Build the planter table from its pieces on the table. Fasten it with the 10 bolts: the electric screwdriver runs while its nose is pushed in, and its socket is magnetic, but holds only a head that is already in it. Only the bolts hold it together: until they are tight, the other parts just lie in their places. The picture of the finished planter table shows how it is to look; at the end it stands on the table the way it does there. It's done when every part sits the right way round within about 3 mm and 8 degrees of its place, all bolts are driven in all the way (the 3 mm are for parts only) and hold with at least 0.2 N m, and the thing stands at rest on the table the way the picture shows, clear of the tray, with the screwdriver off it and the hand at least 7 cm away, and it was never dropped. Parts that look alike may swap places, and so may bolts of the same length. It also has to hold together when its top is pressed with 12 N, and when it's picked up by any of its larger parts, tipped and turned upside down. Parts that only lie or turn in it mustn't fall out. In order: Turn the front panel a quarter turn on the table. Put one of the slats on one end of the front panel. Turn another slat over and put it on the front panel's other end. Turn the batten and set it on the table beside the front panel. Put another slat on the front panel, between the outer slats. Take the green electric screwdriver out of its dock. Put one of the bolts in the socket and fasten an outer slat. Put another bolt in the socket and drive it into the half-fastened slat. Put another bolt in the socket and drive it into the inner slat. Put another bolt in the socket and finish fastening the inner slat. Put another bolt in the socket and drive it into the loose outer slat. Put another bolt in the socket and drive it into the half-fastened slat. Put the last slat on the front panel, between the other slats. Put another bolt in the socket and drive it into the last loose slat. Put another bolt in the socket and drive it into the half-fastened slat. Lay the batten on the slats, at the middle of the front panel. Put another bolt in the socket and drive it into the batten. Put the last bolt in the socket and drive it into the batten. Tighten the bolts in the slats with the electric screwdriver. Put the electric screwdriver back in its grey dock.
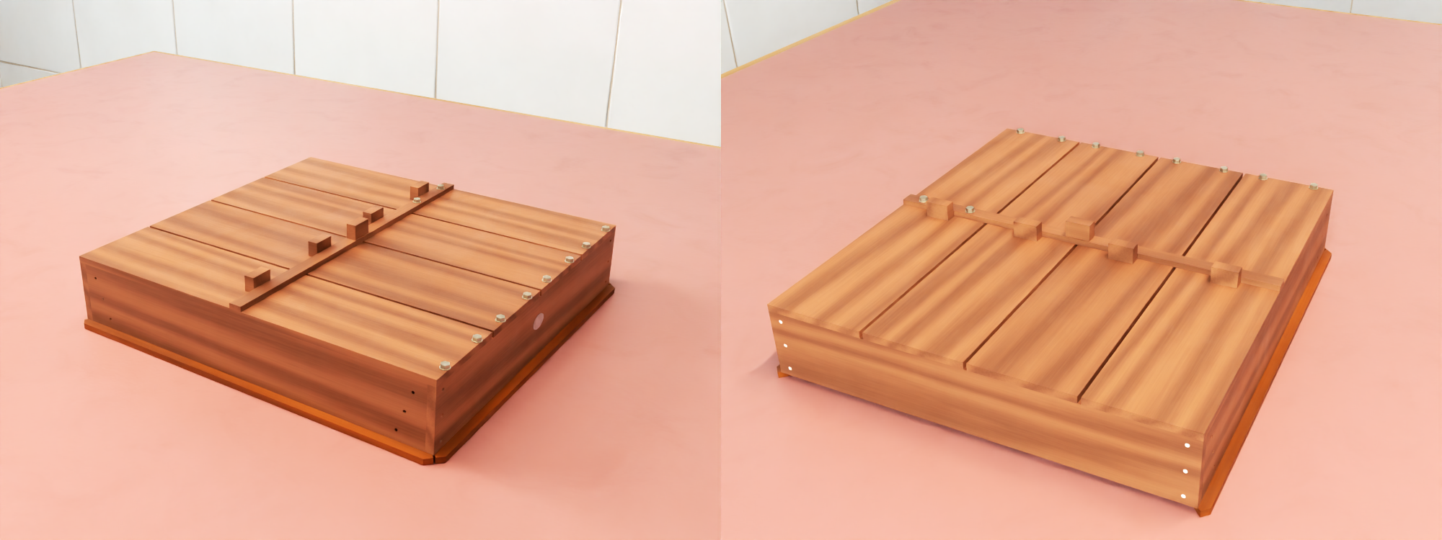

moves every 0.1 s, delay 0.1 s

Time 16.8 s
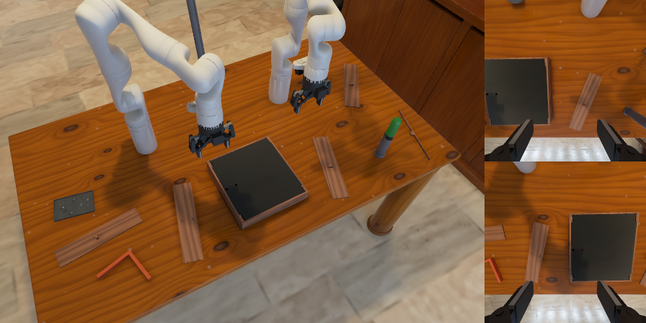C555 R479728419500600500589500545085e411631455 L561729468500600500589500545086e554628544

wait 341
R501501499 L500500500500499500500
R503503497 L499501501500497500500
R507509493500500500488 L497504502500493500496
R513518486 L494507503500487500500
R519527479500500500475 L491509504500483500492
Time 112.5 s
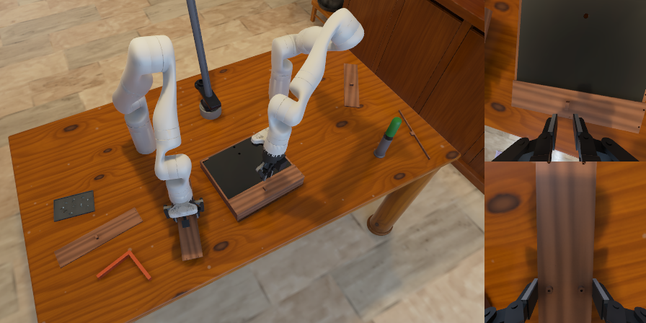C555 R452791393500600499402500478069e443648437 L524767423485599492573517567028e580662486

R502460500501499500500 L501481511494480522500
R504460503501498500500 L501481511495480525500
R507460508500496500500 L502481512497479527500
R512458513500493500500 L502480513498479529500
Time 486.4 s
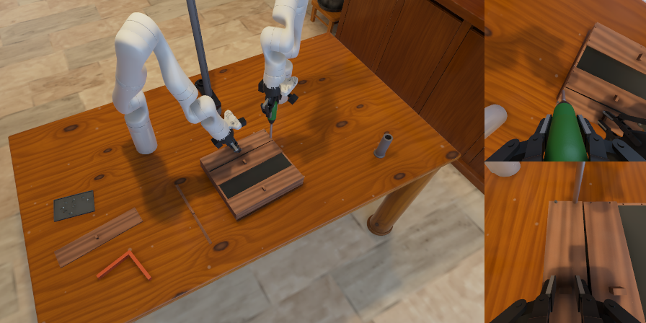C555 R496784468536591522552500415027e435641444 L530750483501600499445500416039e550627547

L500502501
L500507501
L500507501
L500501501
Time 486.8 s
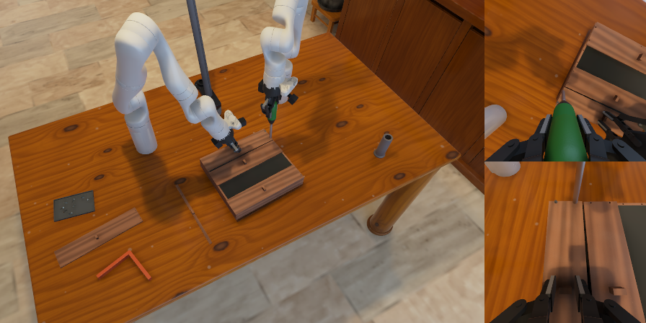C555 R496784468536591522552500415027e435641444 L530751483501600499445500416039e550627547

L500498501
L500498502
L500499501
hold
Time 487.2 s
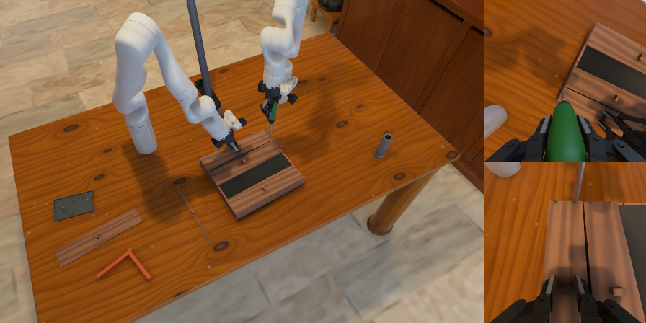C555 R496784468536591522552500415027e435641444 L530750483501600499445500416039e550627547

hold
hold
hold
hold
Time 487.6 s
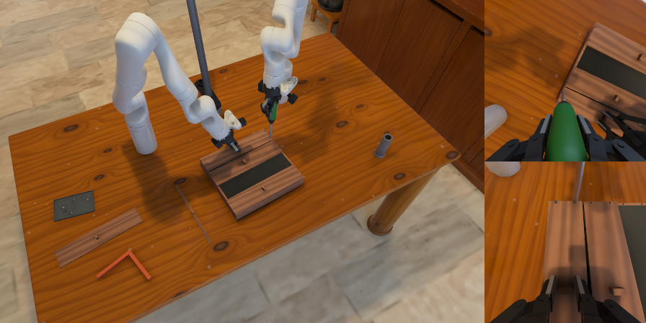C555 R496784468536591522552500415027e435641444 L530750483501600499445500416039e550627547

hold
hold
hold
hold
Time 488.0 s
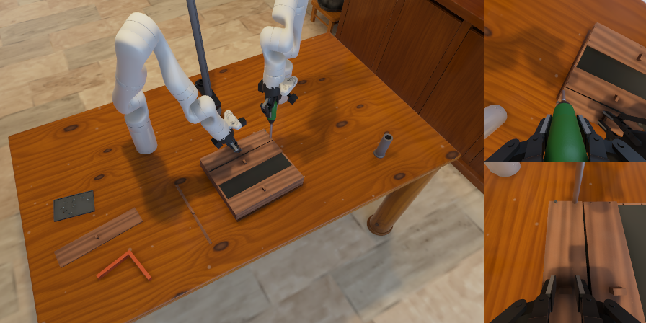C555 R496784468536591522552500415027e435641444 L530750483501600499445500416039e550627547

hold
L500504501
L500509501
L500506501
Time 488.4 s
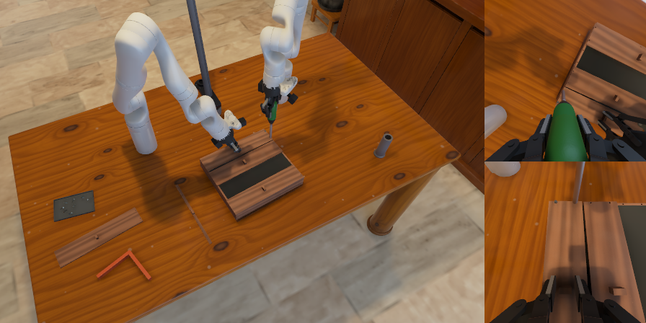C555 R496784468536591522552500415027e435641444 L530750483502600499445500416039e550627547

L500499502
L501497502
L501498501
L500498501
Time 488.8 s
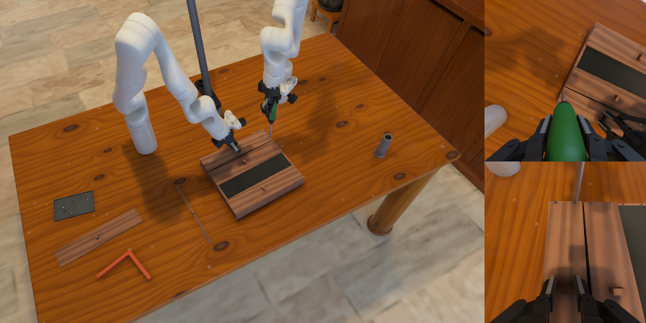C555 R496784468536591522552500415027e435641444 L530750484501600498445500416039e550627547

hold
L500498501
hold
hold
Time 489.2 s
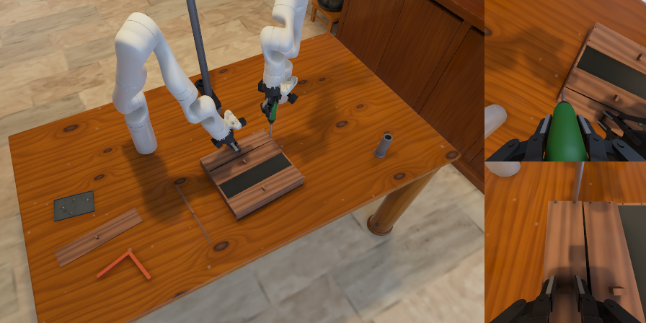C555 R496784468536591522552500415027e435641444 L530750484501600498445499416039e550627548

hold
hold
hold
hold
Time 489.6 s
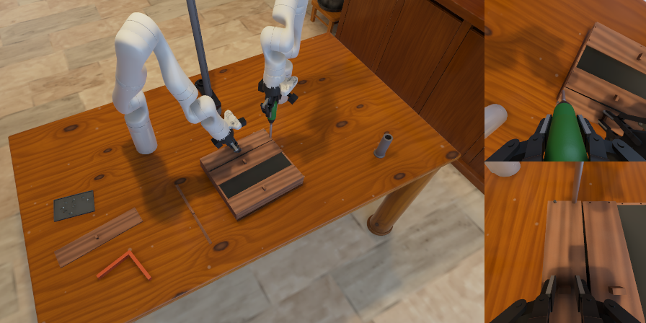C555 R496784468536591522552500415027e435641444 L530750484501600499445500416039e550627548

hold
L500502500
L500508499
hold
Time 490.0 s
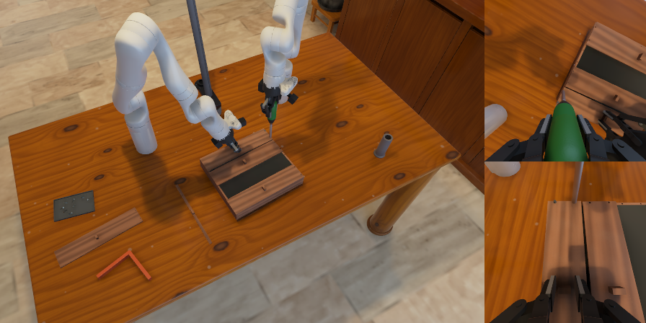C555 R496784468536591522552500415027e435641444 L530750484501600499445500416039e550627547

L501501500
L501497501
L501496500
hold
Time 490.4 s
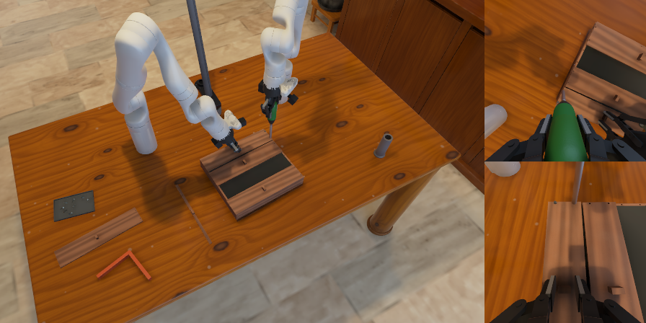C555 R496784468536591522552500415027e435641444 L530750484501600499445500416039e550627546

L500497499
hold
hold
L500498500
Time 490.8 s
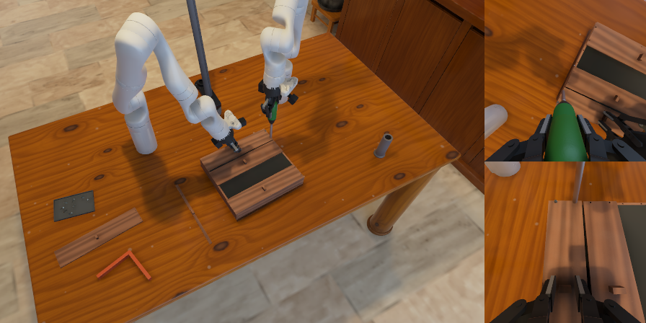C555 R496784468536591522552500415027e435641444 L530750483502600500445500416039e550627546

hold
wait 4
L500499500
L500504500
L500509500
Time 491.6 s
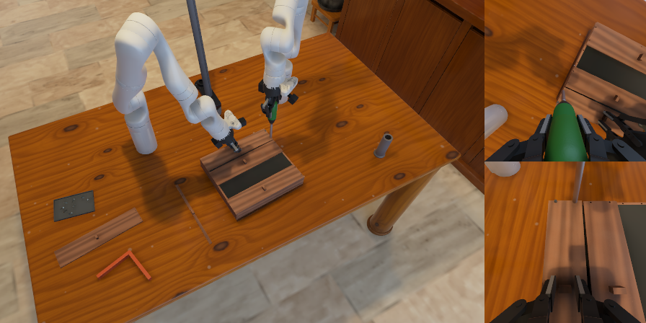C555 R496784468536591522552500415027e435641444 L530750483501600499445500416039e550627547

L500506501
L500499501
L500497501
L500498501
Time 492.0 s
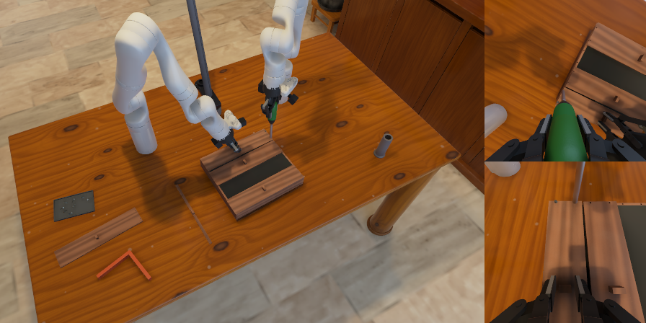C555 R496784468536591522552500415027e435641444 L530750483502600499446500416039e550627546

L500498500
L500498500
hold
hold
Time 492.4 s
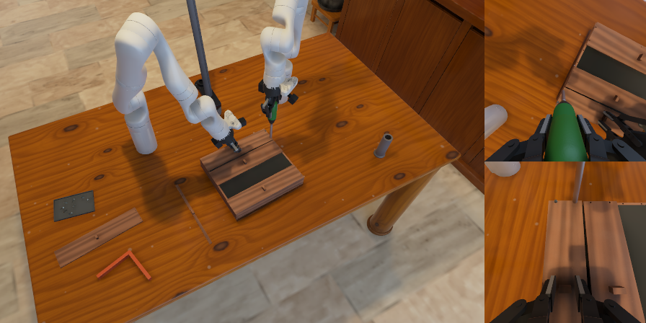C555 R496784468536591522552500415027e435641444 L530750483501600499445500416039e550627547

hold
hold
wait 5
L500503500
L500509500
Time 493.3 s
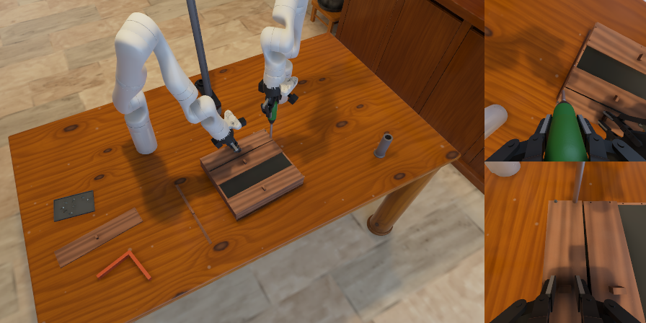C555 R496784468536591522552500415027e435641444 L530750483501600499445500416039e550627547

L500507501
L499500501
L499497502
L500497501
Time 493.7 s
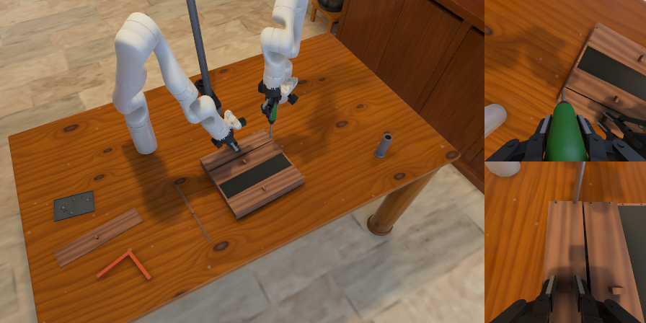C555 R496784468536591522552500415027e435641444 L530750483502600499446500416039e550627546

hold
hold
hold
hold
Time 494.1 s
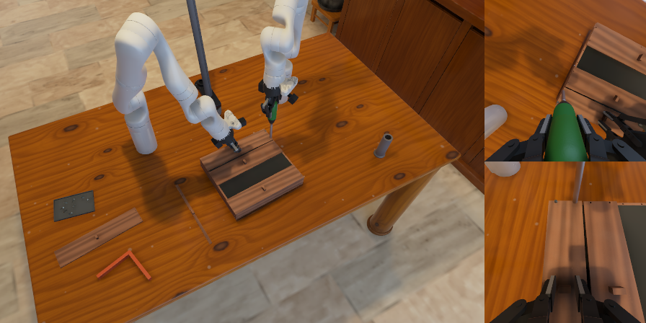C555 R496784468536591522552500415027e435641444 L530750483501600499445500416039e550627547

hold
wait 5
L500500500
L499506501
L499509501
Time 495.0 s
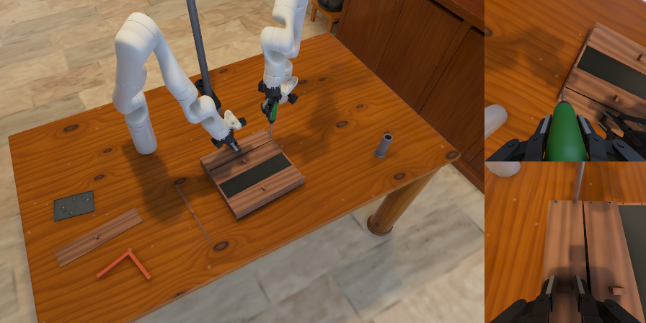C555 R496784468536591522552500415027e435641444 L530750483501600499445500416039e550627547

L500504501
L500499501
L500497501
L500498501
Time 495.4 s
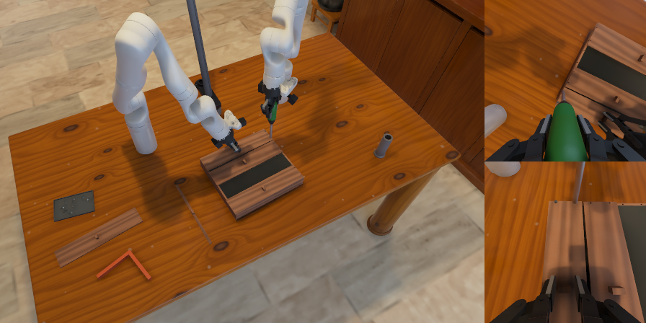C555 R496784468536591522552500415027e435641444 L530750483502600499446500416039e550627547

L500498500
hold
hold
hold
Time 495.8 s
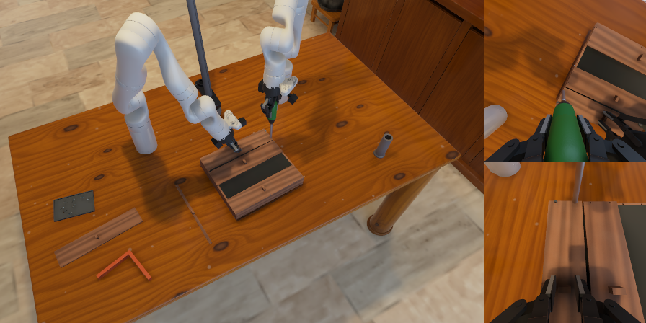C555 R496784468536591522552500415027e435641444 L530750483502600499445500416039e550627547

hold
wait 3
L500499500501500500500
hold
hold
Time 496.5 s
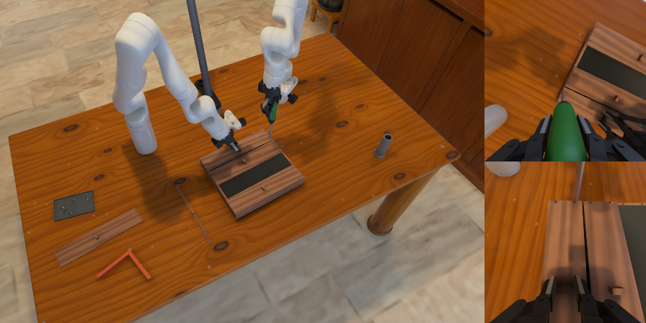C555 R496784468536591522552500415027e435641444 L530750483502600499445500416039e550627547

hold
hold
hold
hold
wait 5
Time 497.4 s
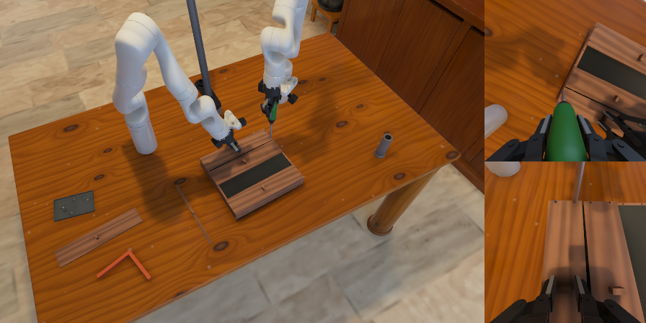C555 R496784468536591522552500415027e435641444 L530750483502600499445500416039e550627547

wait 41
L500498500
L500496500
R500500500500500500503 L500495500
R500500500500500500503 L500490500
R500500500500500500503 L500485501
R500500500500500500503 L499478498
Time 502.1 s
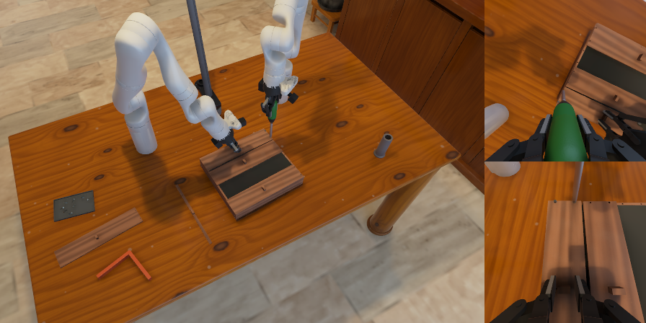C555 R496784468536591522552500415028e435641444 L530748484501600500445501416039e550627548

R500500500500500500496 L498471494
R500498500 L493469482500500501500
R500495500 L488473470
R500488500 L484480460500500501500
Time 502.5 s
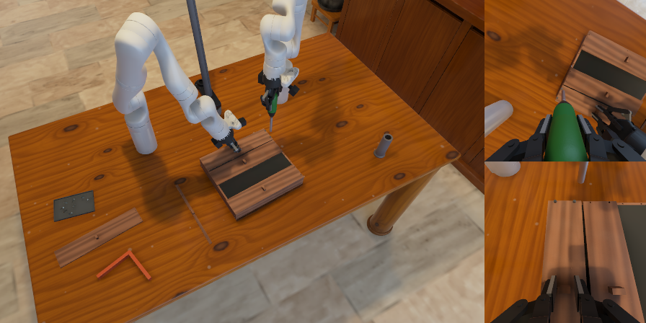C555 R496784468536591522552500415026e435640444 L529737480501600499445500416039e549627551

R500483501 L481485454499500501500
R499479499500501501500 L482489455499500501500
R498480497501504501500 L484491460499500501500
R495485491503510503503 L490493472499500501500
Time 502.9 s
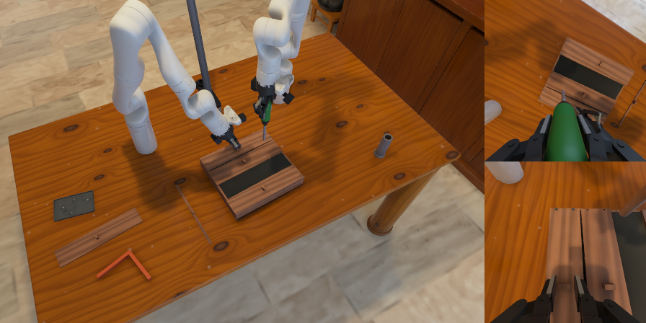C555 R496777468536591522552500414026e430636454 L521730462500600499445499416039e550629533

R491492485506517506503 L494495485
R489497478508524507503 L498498494
R487501472509528508497
R486503467509531509500 L500499500
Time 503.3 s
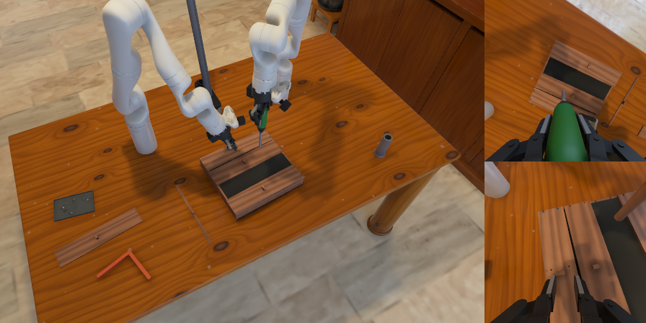C555 R493773462535591521529510405026e426633459 L518728454499600499445498416039e549631526

R486503464509531509495
R483503461508531509500
R480503457508530508500e506503496
R477503456507528507500
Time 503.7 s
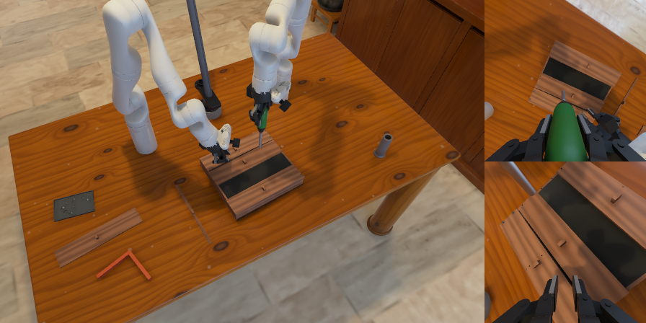C555 R486774446532593517481524405021e427633458 L518728454499600498445498416039e549631526

R475503456507526507500
R472501456506525506500
R469501458505523506503
R466501460504521505500
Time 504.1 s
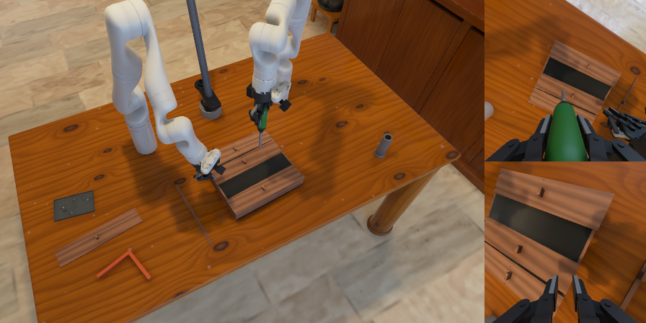C555 R475774427530594515443530424021e428635454 L518728454499600498445498416039e550631526

R464501462504520504497
R462501465504519504500
R461502468504518504500
R458503470504517504500
